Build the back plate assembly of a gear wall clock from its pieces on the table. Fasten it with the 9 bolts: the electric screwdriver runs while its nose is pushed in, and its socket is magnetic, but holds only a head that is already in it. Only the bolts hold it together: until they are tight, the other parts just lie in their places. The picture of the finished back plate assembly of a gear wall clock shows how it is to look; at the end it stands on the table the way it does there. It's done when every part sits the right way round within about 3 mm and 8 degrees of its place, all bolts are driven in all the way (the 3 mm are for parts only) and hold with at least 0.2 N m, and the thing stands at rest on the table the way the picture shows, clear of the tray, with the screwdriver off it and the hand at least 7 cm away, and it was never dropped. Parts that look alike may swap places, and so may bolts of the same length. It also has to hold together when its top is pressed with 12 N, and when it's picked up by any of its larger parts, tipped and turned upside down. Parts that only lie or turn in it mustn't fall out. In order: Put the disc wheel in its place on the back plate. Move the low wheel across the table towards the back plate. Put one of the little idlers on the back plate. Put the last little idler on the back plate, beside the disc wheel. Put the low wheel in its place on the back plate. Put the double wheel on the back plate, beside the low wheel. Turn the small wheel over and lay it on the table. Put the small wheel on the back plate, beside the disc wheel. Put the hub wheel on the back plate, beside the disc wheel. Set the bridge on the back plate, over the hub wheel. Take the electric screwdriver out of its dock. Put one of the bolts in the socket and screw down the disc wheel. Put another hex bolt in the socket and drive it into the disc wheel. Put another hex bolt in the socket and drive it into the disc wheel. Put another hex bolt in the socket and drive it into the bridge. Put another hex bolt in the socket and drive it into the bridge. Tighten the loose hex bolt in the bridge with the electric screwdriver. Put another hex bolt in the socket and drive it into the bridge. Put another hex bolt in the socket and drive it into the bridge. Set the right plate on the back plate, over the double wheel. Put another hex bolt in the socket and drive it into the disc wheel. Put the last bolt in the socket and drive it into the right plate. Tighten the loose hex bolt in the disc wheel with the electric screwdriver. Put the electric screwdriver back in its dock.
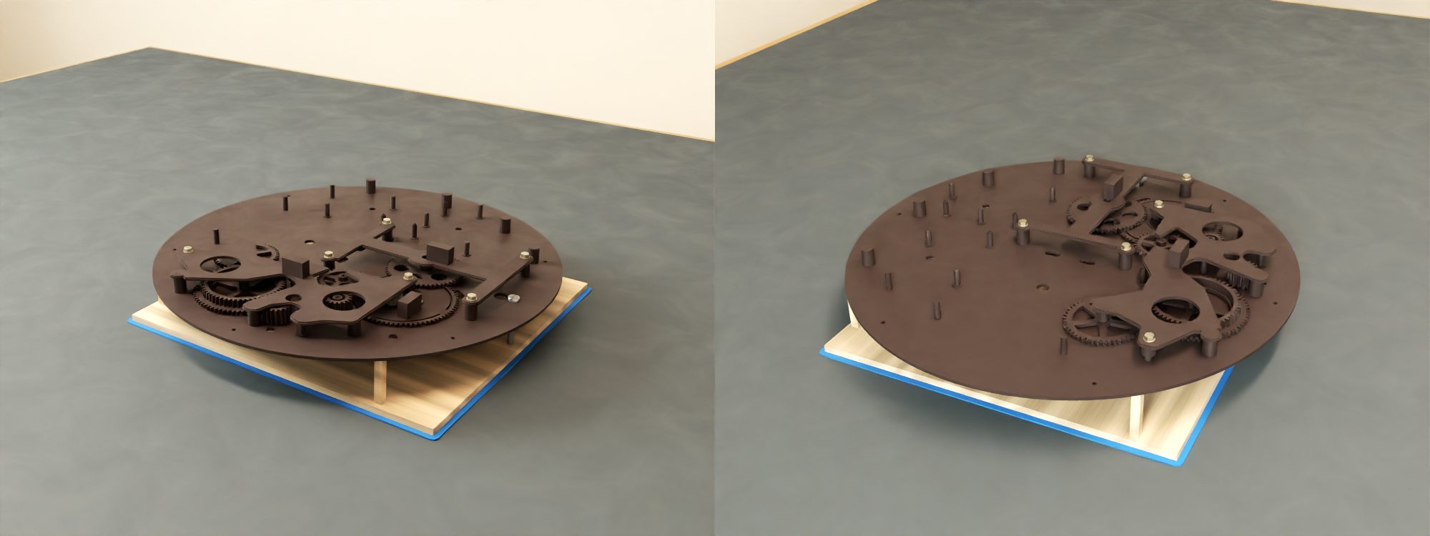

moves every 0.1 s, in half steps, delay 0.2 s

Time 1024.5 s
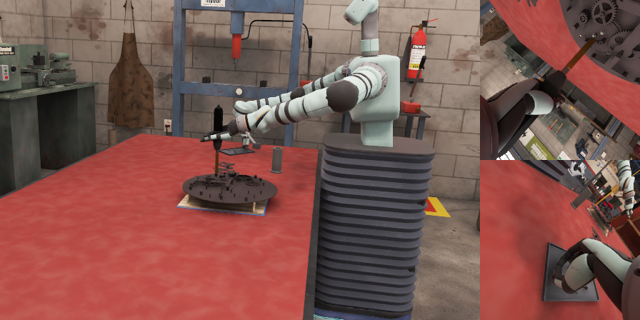C514 R513615785498600501516501401000t515534590i516545591m505538553e577553802 L479568619415519451544473414000t515442596i517438605m504468601e576525575

R513490447498488523500 L511494575514510489500
R513498435498488525500 L510498582514510489500
R516502426499486529500 L511500587514512488500
R517500422495484531500 L511502589514512488500
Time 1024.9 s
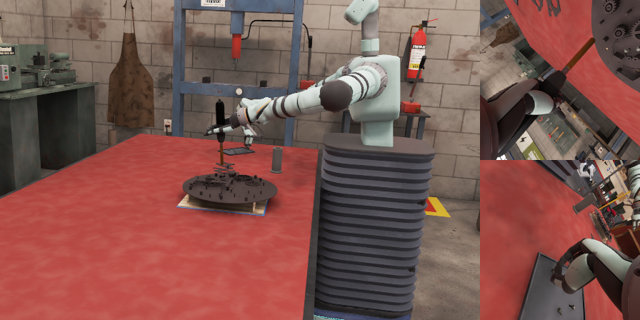C514 R515614774482598500524505403000t515534590i516545591m505538553e585557807 L480568635414530459536478409000t515442596i517438605m504468601e571527578

R516498424493484532500 L513502589516512487500e461518531
R512498427495486529500 L512502587516512487500
R513500431494486527500 L512504585514512488500
R514500439492486524500 L512502585514512488500
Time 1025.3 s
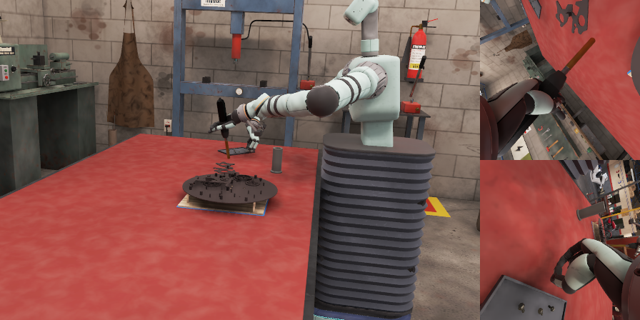C514 R517614757460591494534509406000t515534590i516545591m505538553e592565806 L482570655414542471526486404000t515442596i517438605m504468601e562532585

R515498443491488522500 L513504589516512487500
R512496451493490519500 L511506591516512487500
R511496458495492517500t500505498 L511508591514512488500e464520551
R512498465494492515500 L513514591514512488500
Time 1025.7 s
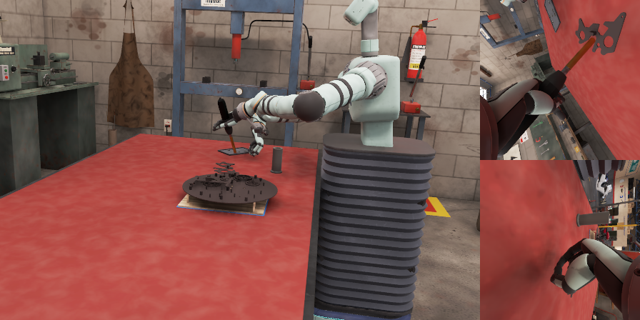C514 R519614743446583485541510409000t515534590i516545591m505538553e596571802 L484572675416552483516495401000t515442596i517438605m504468601e555538594

R511500470494494513500 L517524588516512487500
R509504478496496511500 L514528587516512489500
R506508487497496507500 L508528586514512489500
R503508493 L505530580514512489500i500509499
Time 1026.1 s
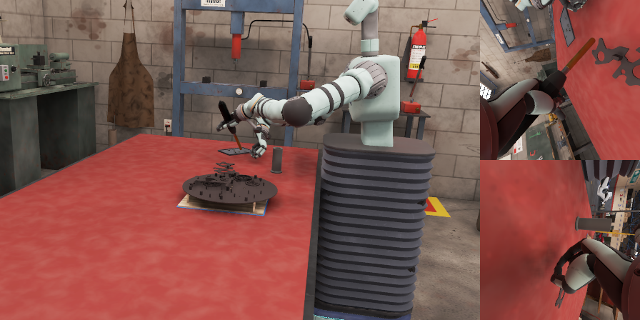C514 R521614737439576480544512411000t515534590i516545590m505538553e599575800 L486578696420560497508504400000t515442596i517438605m504468601e549544606

R502508500 L506534574514512489500
R502506502 L513538565512510490500
R502502500 L519540552509508492500m501505498
R502502500 L523536539505504495500
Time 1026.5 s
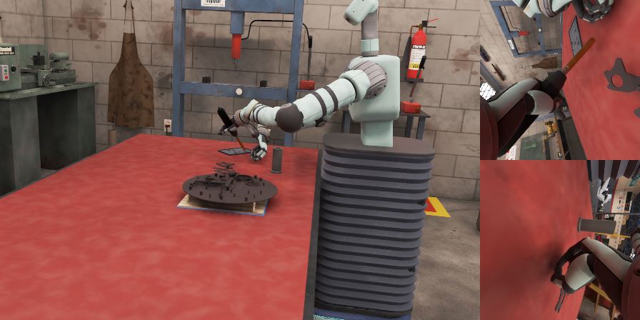C514 R520617736438576479544511411000t515534590i516545590m505538553e599576799 L488587713426566509500514401000t515442596i518438606m504469601e546551619

L523530529504502497500m501505497
R504500499 L520524521t504478482m501506496
L518518513
L513510506
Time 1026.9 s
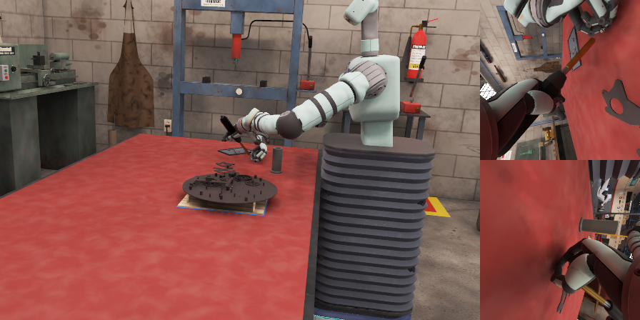C514 R521618736438576479544511411000t515534590i516545590m505538553e600576798 L492594721427568512498516401000t515442596i518438606m504468601e548558624

Ri501495498
hold
L502496500
Rt501505497 Lt503477481m501505497
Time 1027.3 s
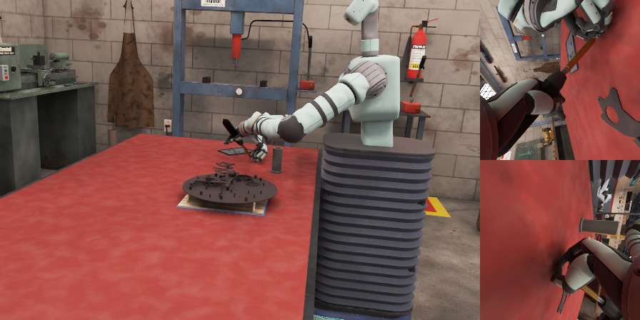C514 R521617736438576479544511411000t515534590i516545591m505538553e600576798 L493596722427568512498516401000t515443596i518438606m504469601e549560625

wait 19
Lt504477480
hold
hold
Lt504478481
hold
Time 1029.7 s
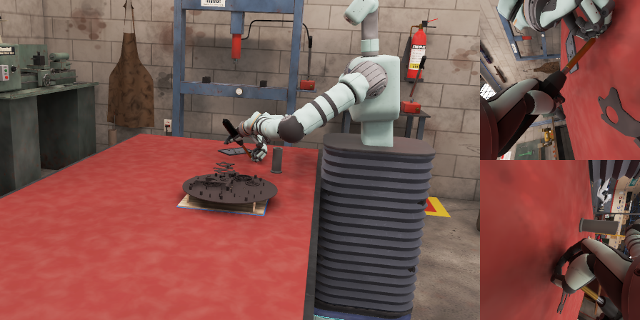C514 R521617736438576479544511411000t515534590i516544591m505538553e600576798 L493596722427567512498516401000t515442596i518438606m504469601e549560625

hold
Rt501505496
Ri501496498
Rt501509494i501493496m500500501
Rt502512492i502490493
hold
Rt502513491i503489493
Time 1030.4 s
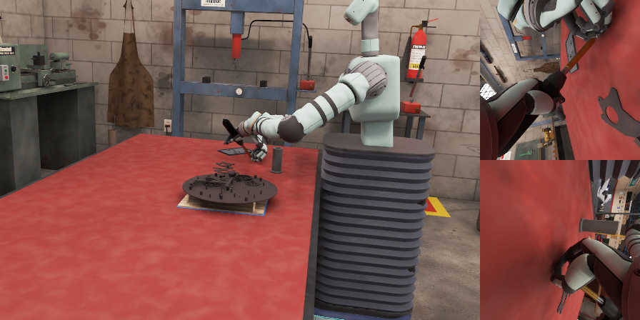C514 R521618736438576479544511411000t515534590i516544591m505537553e600576798 L493596722427568512498516401000t515442596i518438606m504469601e549560625

Rm500500499
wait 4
Lt503478482
L502498500
L502502500
L502504500
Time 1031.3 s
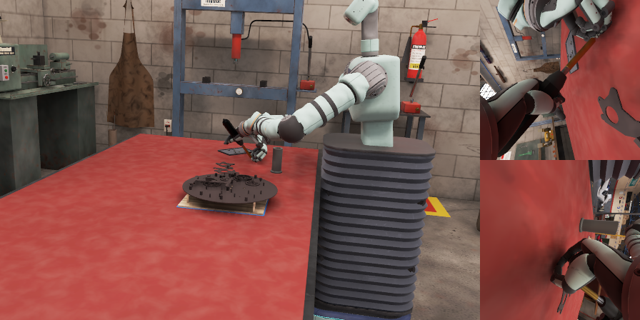C514 R521618736438576479544511411000t515534590i516544591m505537552e600576798 L493597722427567512498516401000t515442596i518438606m504469601e549560625

R502496498i502489493 L504504501
L506502501
L506500501t504477481
R502496500 L506498501
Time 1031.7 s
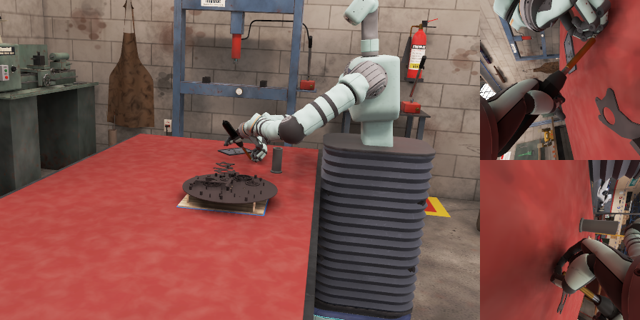C514 R521617736438576479544511411000t516534590i516544591m505537552e599576798 L493598722427567512498516401000t514443596i518438606m504469601e550561626

L506498501
hold
L504498501
L504500501
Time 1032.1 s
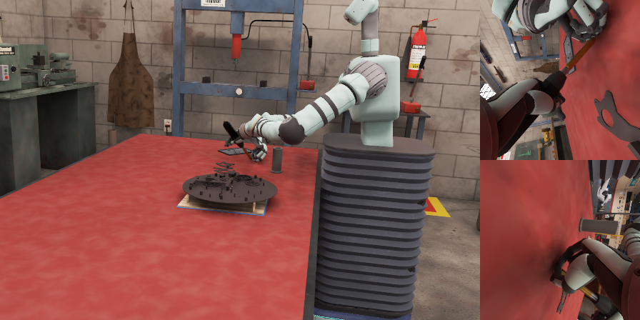C514 R521617736438576479544511411000t516534590i517544591m505537552e599576798 L494599722427567512498516401000t515443596i518438606m504469601e550562626

L506502501
L506502501
L509502503
L509504503
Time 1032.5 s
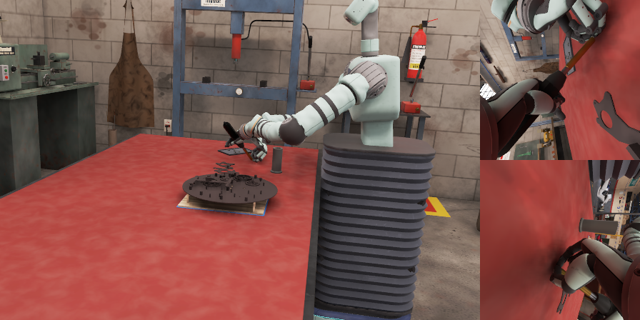C514 R521617736438576479544511411000t516534590i517544591m505537552e600576798 L494600722428568513498517401000t515443596i518438606m504469601e550562626

L509504503
L509504505
hold
L507502503
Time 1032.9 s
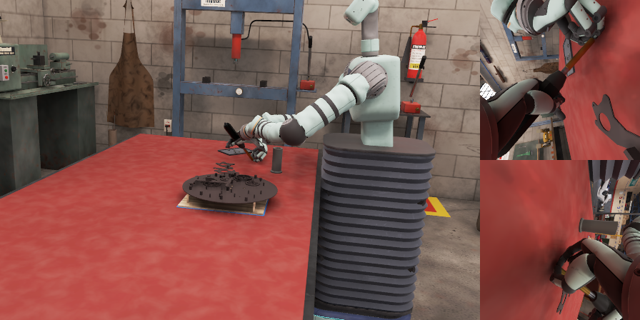C514 R521617736438576479544511411000t516534590i517544591m505537552e600576799 L495601723428568513499517401000t515442596i518438606m504469601e551563627

R498498498 L507500503
R498500498 L507498503
L507498503
Rt501513492
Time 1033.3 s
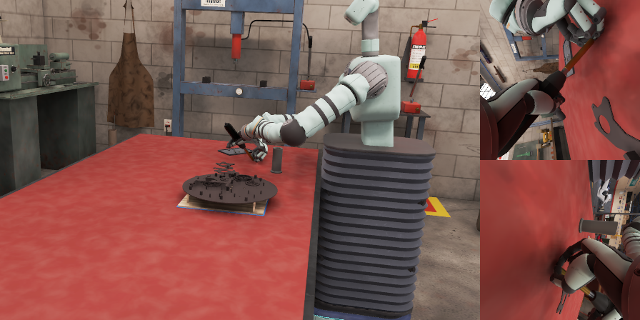C514 R521617736438576479544511411000t516534590i517544590m505537552e600576798 L496600723428568513499517401000t515442596i518438606m504469601e551563627

hold
hold
hold
hold
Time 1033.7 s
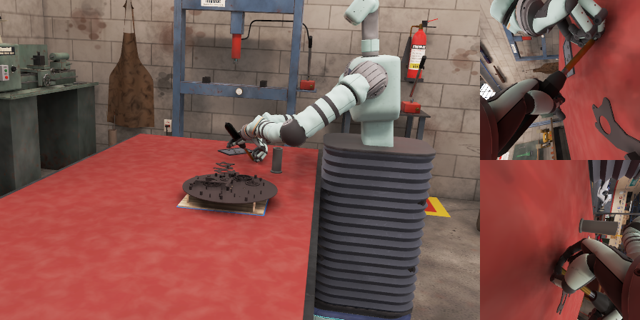C514 R521617736438576479544511411000t516534590i517544590m505537552e600576799 L496600724428568513499517401000t514443596i518438606m504469601e551563627

hold
hold
Lt504477480
hold
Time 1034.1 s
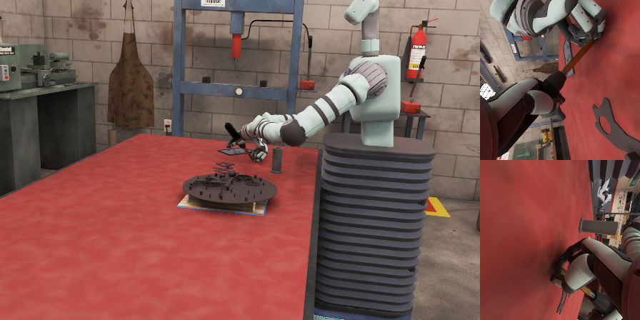C514 R521617736438576479544511411000t516534590i517544590m505537552e600576799 L496600724428568513499517401000t514443596i518438606m504469601e551563627

hold
Rt501509495i501493496 Lt504478481
Rt500502499i500498499 L504498499
Rt500499500i500501500 L502496500
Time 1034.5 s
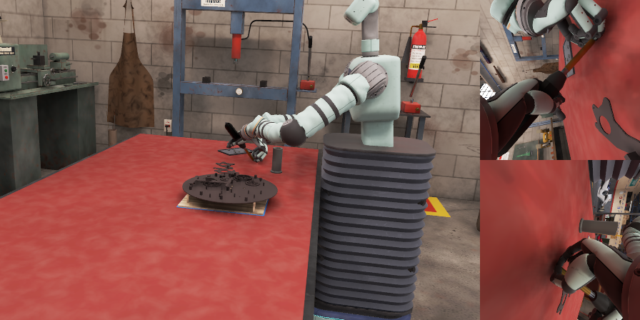C514 R521617736438575479544511411000t516534590i517544590m505537552e600576799 L496600724428568513499517401000t515442596i518438606m504469601e551563627

Rt500498500i500501500 L500498500
Rt500497500i500502500 L500498498
Ri500503500
Rt500498500i500503501 L502496498
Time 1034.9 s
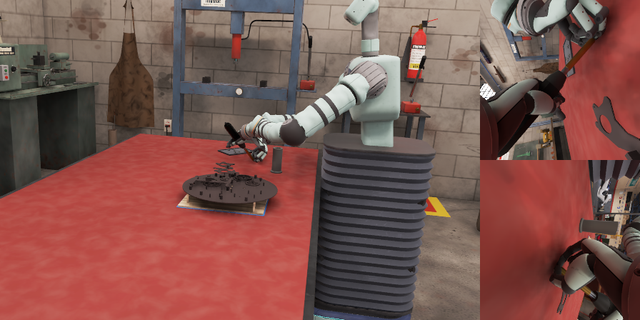C514 R521617736438576479544511411000t516532590i517545590m505537552e600576798 L495600723428568513498517401000t515442596i518438606m504469601e551563627

L497490494
Ri500503502 L490484491
L488478488498500502500
Ri499503502 L488476486
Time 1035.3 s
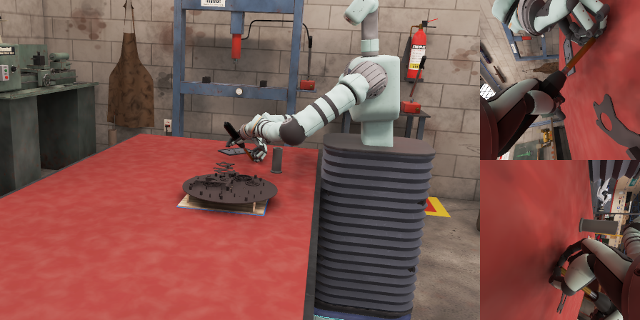C514 R521617736438576479544511411000t516531590i517547590m505537552e599576798 L494599722428568513498517401000t515442596i518438606m504469601e550562626

L486476488i499509498
L486476490
R502498500 L490480489t504478482
L492484489
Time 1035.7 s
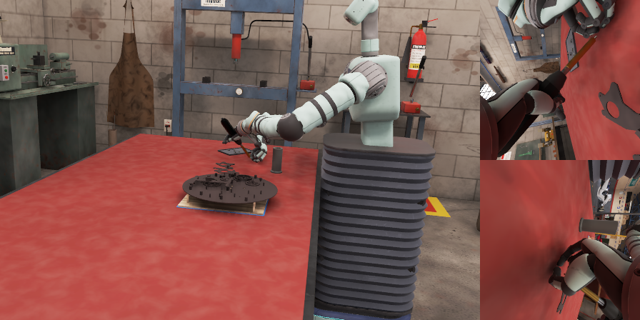C514 R521617736438576479544511411000t516530590i516548590m505537552e599576798 L491595720427567512498516401000t515442596i517438605m504469601e548557624

hold
L500494498i500508499
hold
hold
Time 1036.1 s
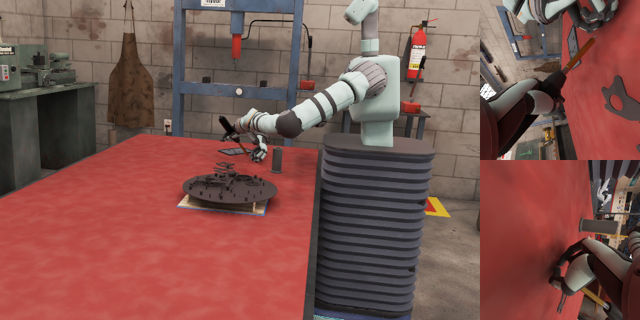C514 R521617736438576479544511411000t516530590i516548591m505537552e599576798 L489593719427567512498516401000t515442596i517438605m504468601e547556623

hold
Ri501501501
hold
hold
Lt504477481
hold
hold
hold
hold
Ri500501500
hold
Ri499501500
Ri499500501
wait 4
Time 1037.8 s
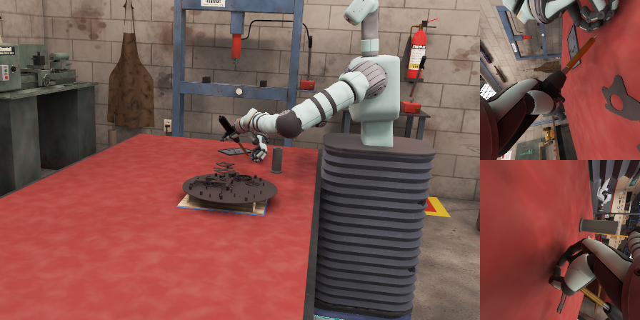C514 R521617736438576479544511411000t516530590i516548591m505537552e600576798 L489593719427567512498516401000t515442596i517438605m504468601e547556623

hold
hold
Ri501500500
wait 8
Ri500501500
hold
hold
hold
hold
hold
hold
Ri499500501
hold
hold
hold
hold
hold
L499486492
L493476481
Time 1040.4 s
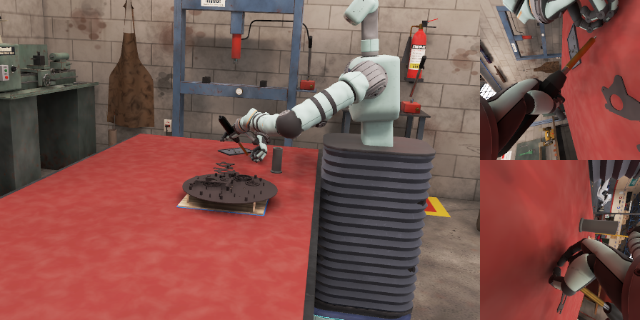C514 R521617736438576479544511411000t516530590i516548591m505537552e599576798 L489593719427567512498516401000t515442596i517438605m504468601e547556623

R502486498500508500500 L490468465498498502500e492468475
R500472498497518496500i501500500 L492460451493494505500
R500466498495532493500t499500500i500501500m500499504 L493456436489490508500
R502468498492544489500m500500505 L491454424488490510500
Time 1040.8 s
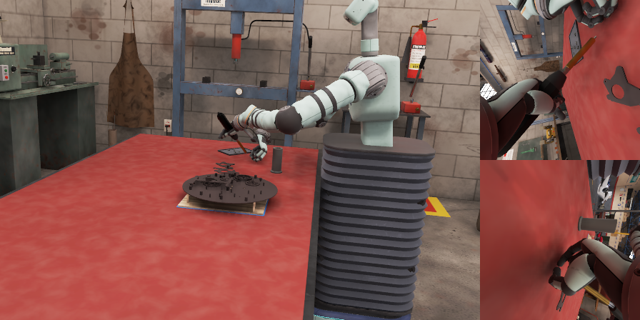C514 R520615736438576482538510408000t516530590i516548591m505537552e600575799 L487587711425566509500513401000t515442596i517438605m504468601e546550617

R502472500492550487500t499499501i499502501m500500505 L488452417486488512500
R499474504492550487500t499499501m500500505 L485450411486486512500
R496478511492550487500m500500505 L487456409486486512500
R494484515492552487500m500500504e514520477 L489464411484488513500
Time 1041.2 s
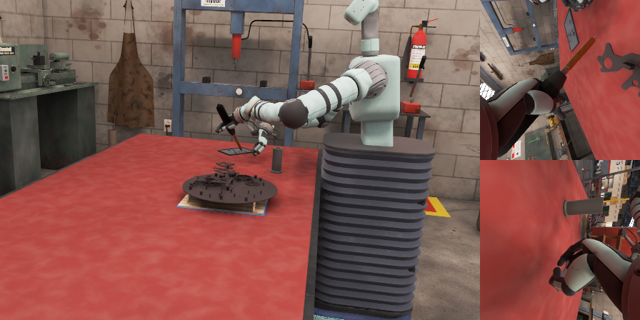C514 R520609737442581500504502400001t515530590i516550592m505537558e603577799 L484577693419559496508504400000t515442596i517438605m504468601e549543605

R493488519492552487500 L489472411484488513500
R493490521492552487500 L487478409486486512500
R493492521492550487500 L487482409486486511500
R491492522492550487500 L489480411484486513500
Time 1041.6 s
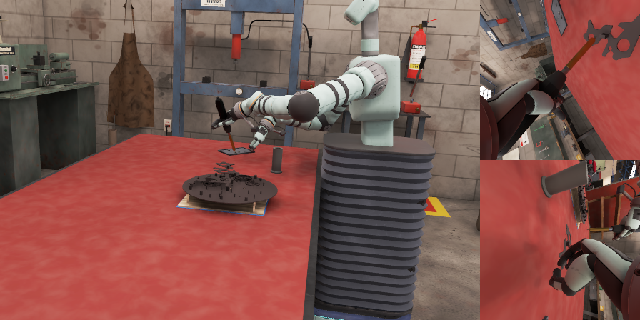C514 R519607742454587515465498406001t515529591i515550592m505537562e606581794 L481571673415549482517494402000t515442596i517438605m504468601e555536594

R490494524492552487500e499522458 L489480413484486513500
R490496524494552487500 L492482414484486513500
R490496524494552487500 L496486414486488512500e531476468
R490494524492552487500 L498490413486488512500
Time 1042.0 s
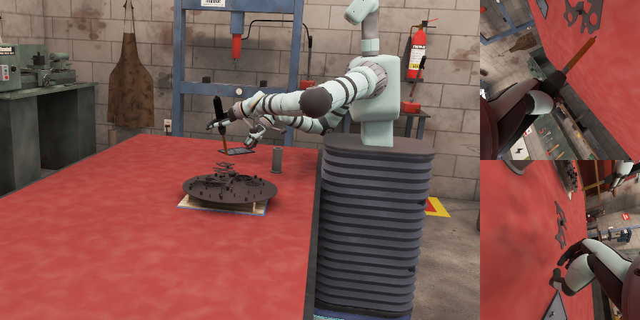C514 R517607747471593524432498427001t515529591i515550592m505537562e606585786 L478567653413538468528485405000t515442596i517438605m504468601e562531585

R492496524494550487500 L496490415484486513500
R491498522494550487500 L493486422484486513500
R492498524492552491500e483500472 L492486428486488512500
R494496525494552499500e485494496 L491492437489490510500
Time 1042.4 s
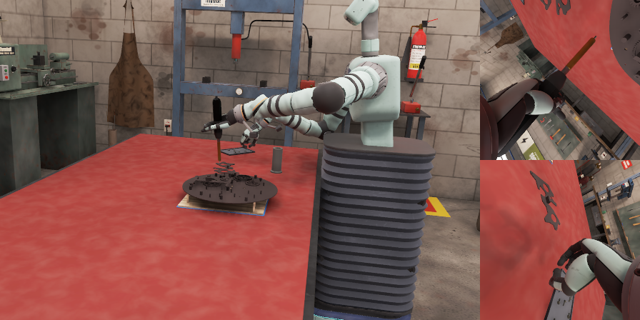C514 R515606752491596525409502459001t515529591i515550592m505537562e604587777 L476565633413525457538477410000t515442596i517438605m504468601e569527579

R494496525494552503500e488492502 L493500444491492508500
R496496525493552505500e491496497 L494506450495494505500
R496496525493552505500e488496498 L496516464
R494496525495552505500e482492501 L498528478
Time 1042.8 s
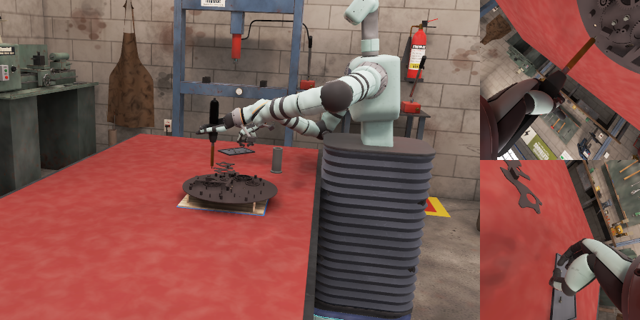C514 R513606757500598521400500498001t515529591i515550592m505537562e601586776 L474566620415516450545474414000t515442596i517438605m504468601e573526577

R490496526495552507500e480492491 L500526490
R490498526493552507500e480492487 L504518497
R492498526493552505500e476490492 L506508501
R494494525495554505500e471486495
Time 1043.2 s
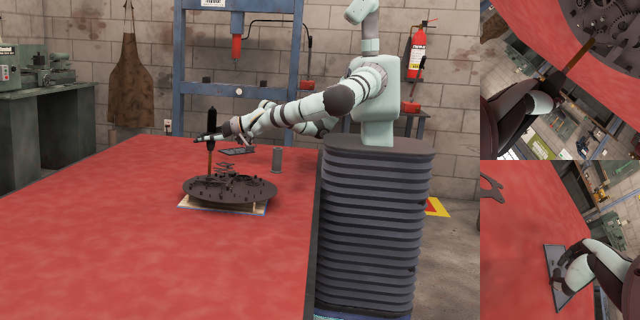C514 R511606763503599516407497538001t515529591i515550592m505537562e598585774 L473572616415516450545474415000t515442596i517438605m504468601e574530577

R494496525495554507500e471486495
R494498525495552507500e472486492
R496502525493552505500e472484490
R496504523493552505500e475486482
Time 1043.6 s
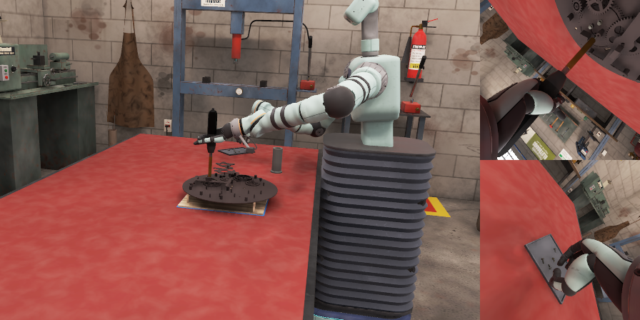C514 R509606768504599510430496572001t515529591i515550592m505537562e592582773 L474572616415516450545474415000t515442596i517438605m504468601e574530577

R497508519495552507500
R500516514495552507500
R501520508495546505500
R503522504495538505500
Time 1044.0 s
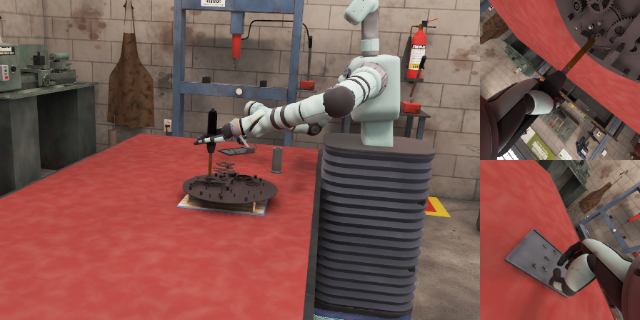C514 R508609772502600503464498593001t515529591i515550592m505537562e588580766 L474572616415516450545474415000t515442596i517438605m504468601e574530577

R502512502498522502500
R502502502
hold
hold
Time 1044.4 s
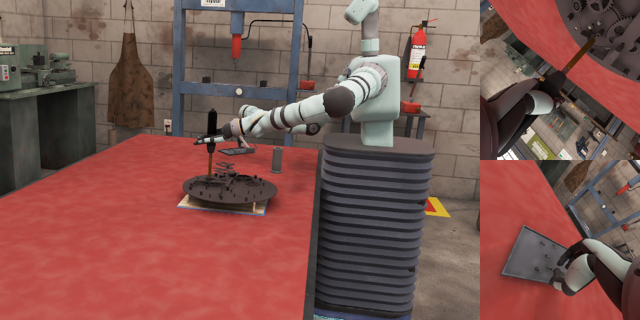C514 R508613772501600501482499598001t515529591i515550592m505537562e586579762 L474572616415516450545474415000t515442596i517438605m504468601e574530577

hold
R502498502
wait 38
Lt503477481
hold
hold
hold
hold
L503496504
L501498506
L499498506
L499496504
